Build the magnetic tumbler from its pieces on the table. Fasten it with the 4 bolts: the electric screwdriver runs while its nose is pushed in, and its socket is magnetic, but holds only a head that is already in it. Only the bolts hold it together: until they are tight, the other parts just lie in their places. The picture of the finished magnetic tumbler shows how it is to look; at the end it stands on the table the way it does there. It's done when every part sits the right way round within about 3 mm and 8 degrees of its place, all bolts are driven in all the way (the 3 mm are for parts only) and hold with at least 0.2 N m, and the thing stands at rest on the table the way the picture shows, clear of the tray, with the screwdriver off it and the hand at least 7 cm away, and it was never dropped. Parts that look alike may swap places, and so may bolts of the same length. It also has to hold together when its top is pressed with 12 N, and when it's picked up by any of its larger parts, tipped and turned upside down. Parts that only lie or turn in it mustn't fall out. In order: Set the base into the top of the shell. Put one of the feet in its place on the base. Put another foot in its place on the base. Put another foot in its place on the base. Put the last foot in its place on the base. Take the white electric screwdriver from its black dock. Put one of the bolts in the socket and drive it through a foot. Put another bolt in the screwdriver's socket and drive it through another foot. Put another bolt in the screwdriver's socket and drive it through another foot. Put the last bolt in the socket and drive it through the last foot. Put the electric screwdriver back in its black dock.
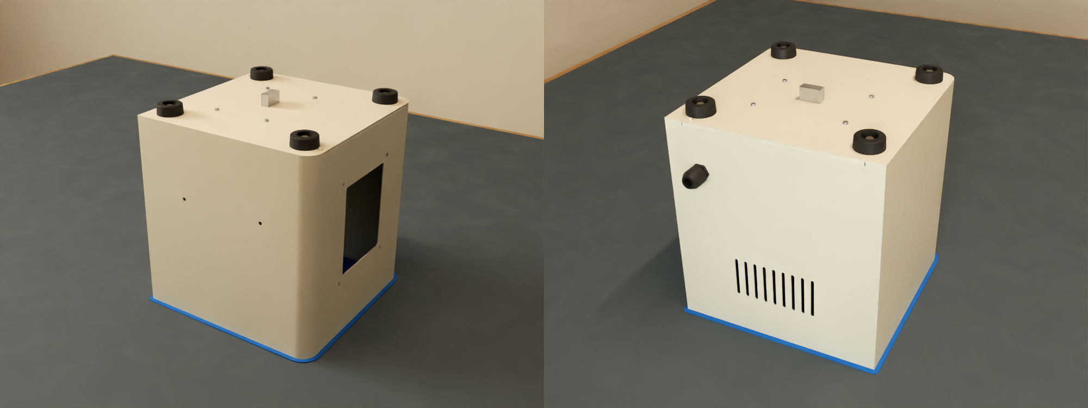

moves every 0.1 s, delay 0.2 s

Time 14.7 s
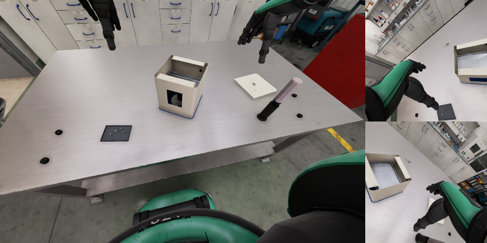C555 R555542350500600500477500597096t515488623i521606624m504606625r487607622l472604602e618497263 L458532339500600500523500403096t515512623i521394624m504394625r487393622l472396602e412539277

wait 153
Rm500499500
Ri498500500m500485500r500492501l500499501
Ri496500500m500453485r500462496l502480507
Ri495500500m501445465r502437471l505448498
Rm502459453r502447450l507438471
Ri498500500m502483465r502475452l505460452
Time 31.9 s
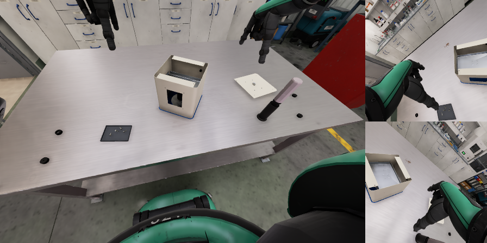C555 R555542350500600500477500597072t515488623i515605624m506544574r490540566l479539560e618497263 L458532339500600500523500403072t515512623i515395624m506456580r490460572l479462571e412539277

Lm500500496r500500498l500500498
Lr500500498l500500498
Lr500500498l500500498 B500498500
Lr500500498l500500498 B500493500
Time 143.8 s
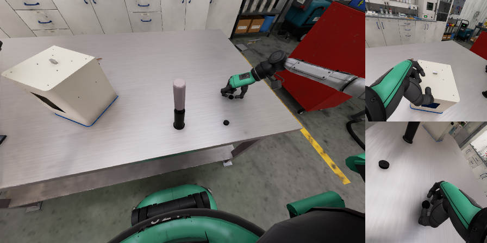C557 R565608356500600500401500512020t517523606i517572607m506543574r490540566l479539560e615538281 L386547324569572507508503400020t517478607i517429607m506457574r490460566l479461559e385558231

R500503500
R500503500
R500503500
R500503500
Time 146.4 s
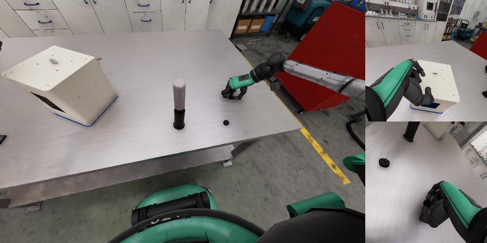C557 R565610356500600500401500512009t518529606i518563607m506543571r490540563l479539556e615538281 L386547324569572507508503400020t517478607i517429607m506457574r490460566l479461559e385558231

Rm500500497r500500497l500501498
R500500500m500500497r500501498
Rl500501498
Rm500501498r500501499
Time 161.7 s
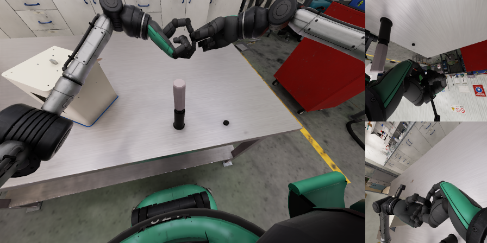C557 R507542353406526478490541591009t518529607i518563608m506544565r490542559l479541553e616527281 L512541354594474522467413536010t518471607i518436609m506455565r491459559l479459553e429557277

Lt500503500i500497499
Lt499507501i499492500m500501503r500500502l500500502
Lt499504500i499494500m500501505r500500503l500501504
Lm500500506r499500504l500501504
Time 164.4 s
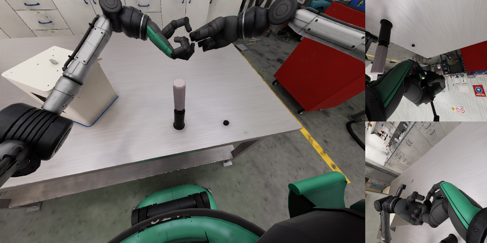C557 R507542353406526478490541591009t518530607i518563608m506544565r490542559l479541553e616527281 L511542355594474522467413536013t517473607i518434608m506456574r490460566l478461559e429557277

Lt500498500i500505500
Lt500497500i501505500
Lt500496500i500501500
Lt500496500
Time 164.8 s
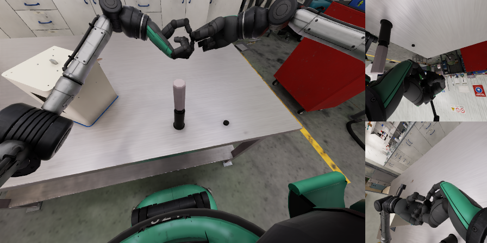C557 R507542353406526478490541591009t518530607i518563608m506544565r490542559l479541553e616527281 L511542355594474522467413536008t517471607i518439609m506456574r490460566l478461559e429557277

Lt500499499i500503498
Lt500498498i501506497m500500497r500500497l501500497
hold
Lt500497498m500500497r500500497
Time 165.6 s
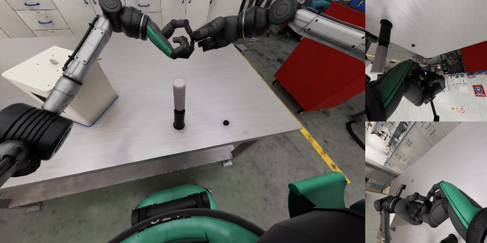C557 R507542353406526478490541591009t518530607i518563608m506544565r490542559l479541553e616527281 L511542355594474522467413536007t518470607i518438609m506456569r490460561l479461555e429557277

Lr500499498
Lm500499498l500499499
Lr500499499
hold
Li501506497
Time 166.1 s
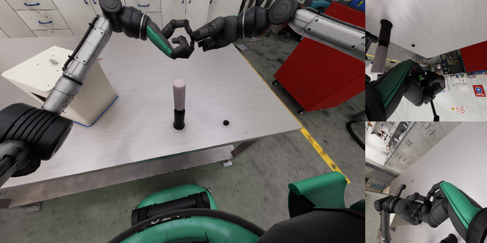C557 R507542353406526478490541591009t518530607i518563608m506544565r490542559l479541553e616527281 L511542355594474522467413536008t518470607i518438609m506455565r490458558l478459553e429557277

hold
Lt500499499i501504498
Lt500499500i500501500
Lt500501500i500499500
Lt500502500i500498500
Lt500503500i500497500
Lt499504500i499495500m500500501r500500501l500500501
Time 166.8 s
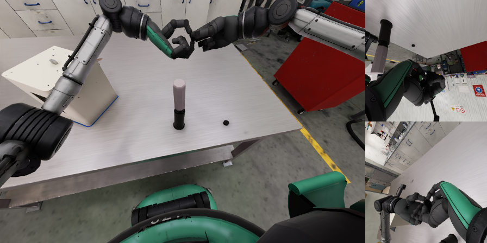C557 R507542353406526478490541591009t518530607i518563608m506544565r490542559l479541553e616527281 L511542355594474522467413536010t518471607i518437609m506455565r490458558l478459553e429557277

Lt499508500i499491499m500501505r500502503
Lt499505500i499493499m500500506r500503504l500500502
Lm500500506l501502503
Ri501496498 Lm500500504r500500502l501502503
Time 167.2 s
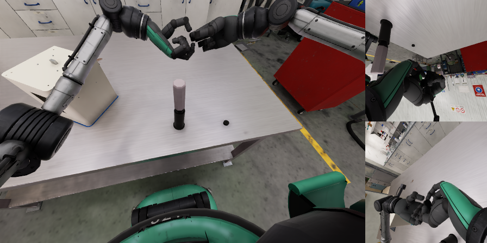C557 R507542353406526478490541591009t518530607i518563608m506545565r490542559l479541553e616527281 L511542355594474522467413536021t517478607i517428608m506456570r490461562l478459555e429557277

Lm500501503r500500502l501501503
Lr500500502l500500502
Lr500500502l500500502
hold
Lr500499501
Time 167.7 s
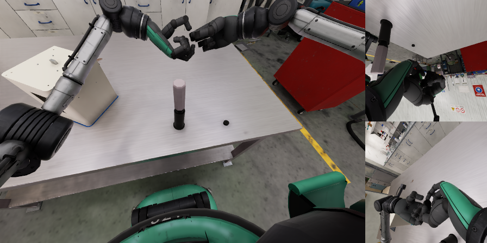C557 R507542353406526478490541591009t518530607i518563608m506544565r490542559l479541553e616527281 L511542355594474522467413536021t516478607i517428608m506457574r490460565l479461559e429557277

Lr500499501
Ri500496498
L502499500
L503499501
L503499500
hold
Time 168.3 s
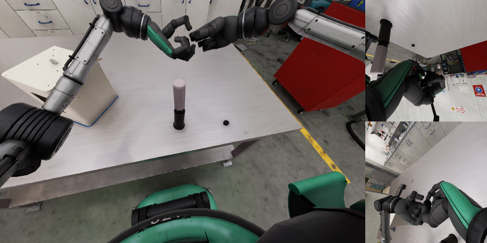C557 R507542353406526478490541591009t518530607i518563608m506544565r490542559l479541553e616527281 L512542355594474522467413536021t516478607i517428608m506457574r490460566l479461559e430557278

hold
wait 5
Lt501495500i501505500
hold
Li501505500
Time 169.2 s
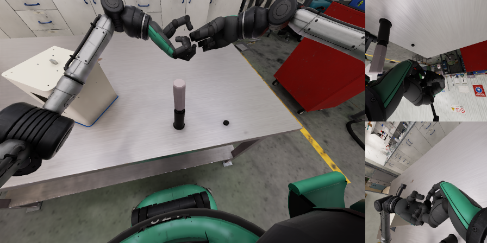C557 R507542353406526478490541591009t518530607i518563608m506544565r490542559l479541553e616527281 L512542355594474522467413536019t517477607i517429608m506457574r490460566l479461559e430557278

Li500505500
Li500505500
Lt500498500i500505500
Lt500497500i501505500
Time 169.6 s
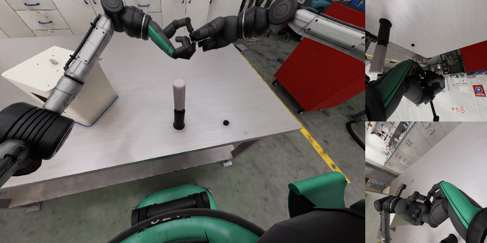C557 R507542353406526478490541591009t518530607i518563608m506544565r490542559l479541553e616527281 L512542355594474522467413536011t517473607i518436608m506457574r490460566l479461559e430557278

Lt500496500i501506500
Lt500496499i500501499
Lt500499498i500502498
Lt500498498i500504497m500500497r500500498l500500498
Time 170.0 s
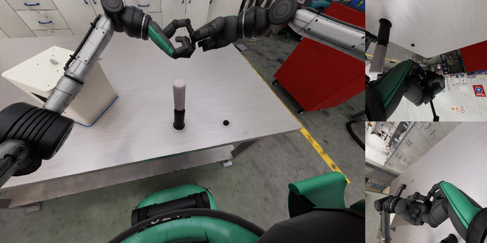C557 R507542353406526478490541591009t518530607i518563608m506544565r490542559l479541553e616527281 L512542355594474522467413536007t517470607i518440609m506457574r490460566l479461559e430557278

Li501504498r500500497
Lt501497499i501504499m500500497l501500497
Lm500500497r500500497
Lt500498499m500500497r500500497l501499498
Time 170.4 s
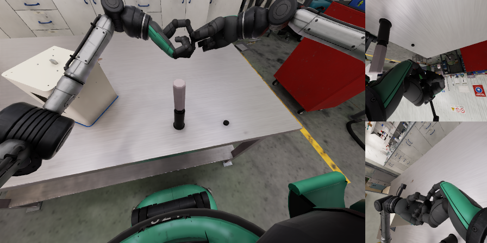C557 R507542353406526478490541591009t518530607i518563608m506544565r490542559l479541553e616527281 L512542355594474522467413536006t518469606i518440608m507457571r490460563l479461557e430557278

Li500504498m500500497r500500497l500500498
Lm500500497l500500498
Lr500499498l500499498
Lm500499498
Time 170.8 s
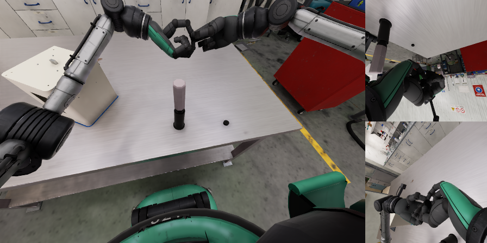C557 R507542353406526478490541591009t518530607i518563608m506544565r490542559l479541553e616527281 L512542355594474522467413536005t518469606i518440608m507457567r490460560l479460554e430557278

Ll500499499
Lr499499499
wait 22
Lt499499499
hold
hold
hold
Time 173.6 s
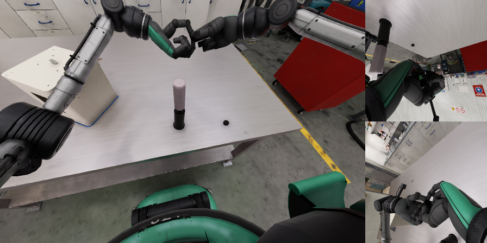C557 R507542353406526478490541591009t518530607i518563608m506544565r490542559l479541553e616527281 L512542355594474522467413536006t518469606i518440608m507456565r490458558l479459553e430557278

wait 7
Rt499502498
hold
hold
hold
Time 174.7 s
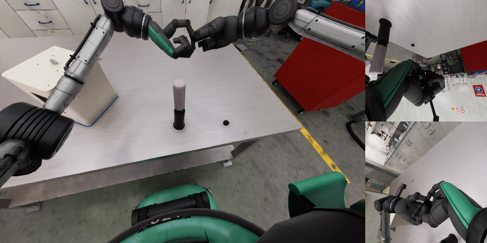C557 R507542353406526478490541591009t518530606i518563608m506544565r490542559l479541553e616527281 L512542355594474522467413536006t517469606i518440608m507456565r490458558l479459553e430557278

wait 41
Rt499501499
hold
hold
hold
hold
hold
hold
hold
hold
hold
hold
hold
hold
hold
hold
hold
hold
hold
hold
hold
hold
hold
hold
hold
hold
hold
hold
Li501502499
Lt500499500i500501500
Lt500501500i500499500
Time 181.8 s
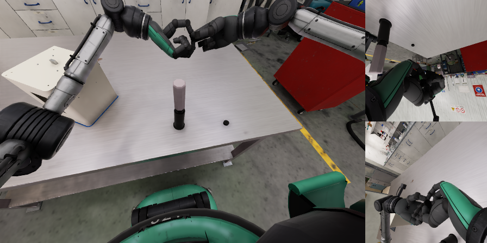C557 R507542353406526478490541591009t518530606i518562608m506544565r490542559l479541553e616527281 L512542355594474522467413536006t517469606i518440608m507456565r490458558l479459553e430557278

Lt500502500i499498500
Lt500503499i500498499
Ri501496498 Lt500503500i500498500
Rt500501500 Lt499508500i499491499m500501503r500500502l500500502
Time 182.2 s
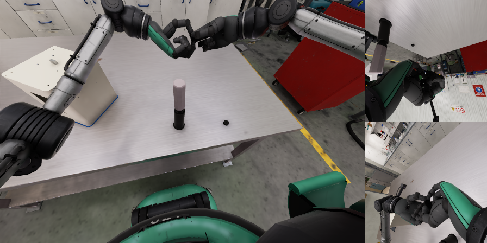C557 R507542353406526478490541591009t517530606i518562608m506544565r490542559l479541553e616527281 L512542355594474522467413536009t517471606i518438608m507456565r490458558l479459553e430557278

Lt499506501i498490500m500501505l500502503
Lt499504500i499493500m500500506l501502503
Rt500502499 Lm500500505r500500502l500502503
Lm500500504l501501502
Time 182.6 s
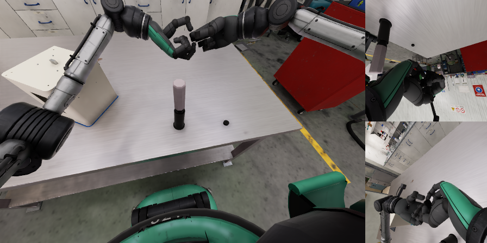C557 R507542353406526478490541591009t518529607i518562608m506544565r490542559l479541553e616527281 L512542355594474522467413536020t517478607i517428608m507457570r490459560l479461556e430557278

Lr500500502l500500502
Lr500500502
Lr500500502l500500501
Lr500500502l500500501
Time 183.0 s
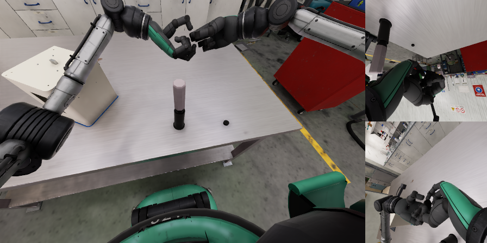C557 R507542353406526478490541591009t518530607i518562608m506545565r490542559l479541553e616527281 L512542355594474522467413536021t516478607i517428608m507457574r490459564l479462559e430557278

Ll500500501
hold
L500499498r500501501
L500499496
L499499496r500501501
hold
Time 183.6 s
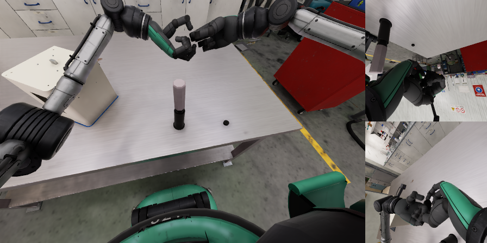C557 R507542353406526478490541591009t518530607i518562608m506544565r490542559l479541553e616527281 L512542354594474522467413536021t516478607i517428608m507457574r490460566l478461559e429557277

L500499499
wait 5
Lt501495500i501505500
hold
Li501505500
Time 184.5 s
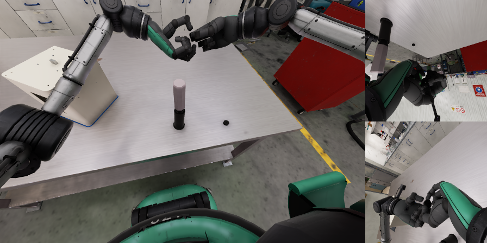C557 R507542353406526478490541591009t518530607i518562608m506544565r490542559l479541553e616527281 L512542354594474522467413536019t516477607i517429608m507457574r490460566l478461559e429558277

Li500505500
Lt500499500i500505500
Lt500498500i500505500
Lt500497500i501505500
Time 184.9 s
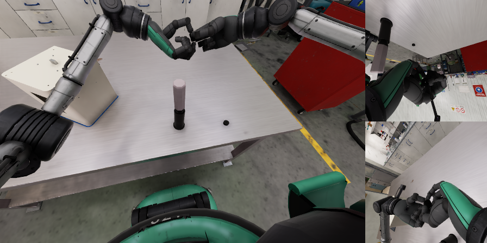C557 R507542353406526478490541591009t518530607i518562608m506544565r490542559l479541553e616527281 L512542354594474522467413536011t517473607i518437608m507457574r490460566l478461559e429558277

Lt500500499i500501499
Lt500498498i500503498m500500499r500500499l500499499
Lm500500497r500500497l501499498
Lt501496499i501504498l501499497
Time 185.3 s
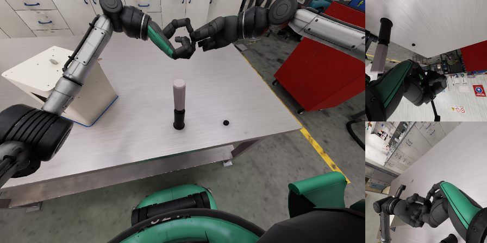C557 R507542353406526478490541591009t518530607i518562608m506544565r490542559l479541553e616527281 L512542354594474522467413536010t517472606i518438608m507457574r490460565l478461559e429558277

Lm500500497r500500497
Lm500500497r500500497l500500498
Lt500498499m500500497l500500498
Lm500500497r500499497l500500498
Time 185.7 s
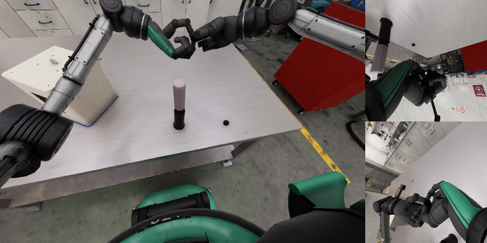C557 R507542353406526478490541591009t518530607i518562608m506544565r490542559l479541553e616527281 L512541354594474522467413536008t518471606i518438608m507456570r490460562l479460556e429558277

Lm500500497l500499498
hold
Rt500502499 Lm500499498r500499499
Lr500499499
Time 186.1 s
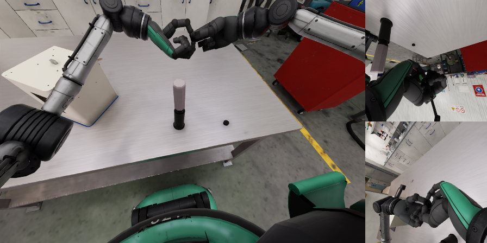C557 R507542353406526478490541591009t518530607i518563608m506544565r490542559l479541553e616527281 L512541354594474522467413536009t518470606i518438608m507455565r490458559l479459553e429558277

hold
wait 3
Lt499498499
hold
Ri500496499
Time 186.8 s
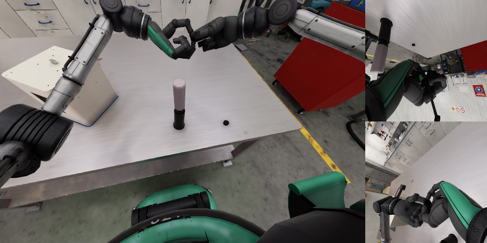C557 R507542353406526478490541591009t518530607i518562608m506544565r490542559l479541553e616527281 L512541354594474522467413536009t518470606i518438608m507455565r490458558l479459553e429558277

hold
hold
hold
hold
